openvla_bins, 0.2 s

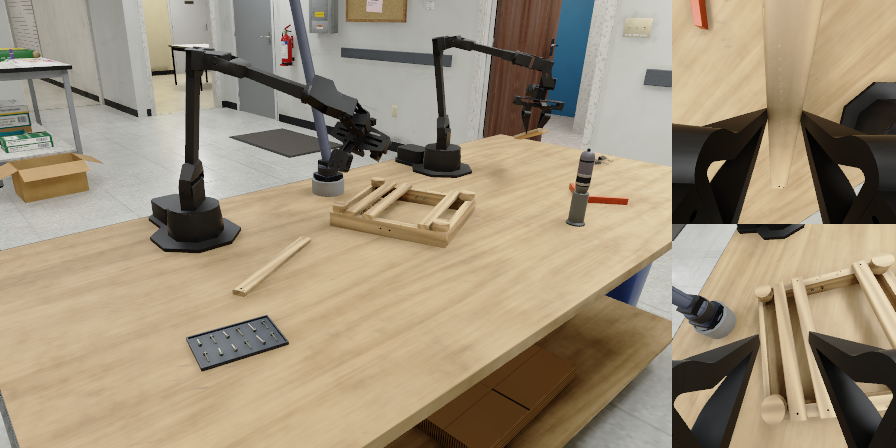R 87 -173 1332, 29 41 87, 83 34 -44, 45. L 637 -304 1686, -12 93 35, -99 -15 7, 28. Camera 512, 0 -93 -37

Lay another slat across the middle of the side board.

141 120 95 149 158 111 177 108 138 98 104 145 143 70
